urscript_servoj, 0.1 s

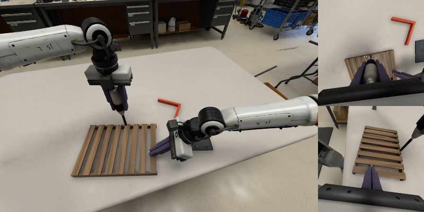R joints 84 36 -112 117 -98 32 -14, 346 28 47, -2 62 -78, 100 5 1, 2. L joints 95 36 -92 94 -84 92 58, 479 162 159, -3 0 -100, 0 -100 0, 36. Torso joints 326. Base. Head 1 48. Camera 147 1 533, 67 2 -74, 2 -100 0
servoj([1.4742, 0.6316, -1.9581, 2.0457, -1.7030, 0.5506, -0.2445]) # right
rq_move(251) # right
servoj([1.6587, 0.6221, -1.6087, 1.6350, -1.4718, 1.5992, 1.0131]) # left
rq_move(183) # left
set_torso([0.326])
set_base([0.000, 0.000, 0.0000])
set_head([0.0232, 0.8384])

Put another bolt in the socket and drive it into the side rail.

servoj([1.4645, 0.6180, -1.9666, 2.0293, -1.7111, 0.5553, -0.2405]) # right
rq_move(254) # right
servoj([1.6527, 0.6200, -1.6097, 1.6235, -1.4658, 1.5981, 1.0021]) # left
rq_move(203) # left
set_torso([0.325])
set_base([0.000, 0.000, 0.0006])
